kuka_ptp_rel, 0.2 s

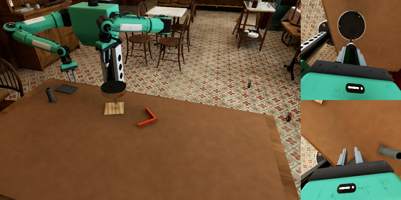R joints 87 29 -110 124 -119 61 -134, 443 -22 139, 18 26 -95, 84 -54 1, 24. L joints 107 62 -93 105 112 -96 124, 527 319 382, -11 -17 -98, 98 -21 -7, 33. Torso joints 670. Base. Camera 1484 879 864, -78 -23 -59, -29 96 0

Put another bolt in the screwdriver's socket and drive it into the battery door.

R: PTP_REL {A1 -0.70, A2 1.38, A3 -3.12, A4 1.13, A5 1.88, A6 2.40, A7 -1.58}
L: PTP_REL {A1 0.00, A2 4.34, A3 -0.88, A4 6.12, A5 -7.21, A6 -0.08, A7 0.68}
L: GRIP(0.3)
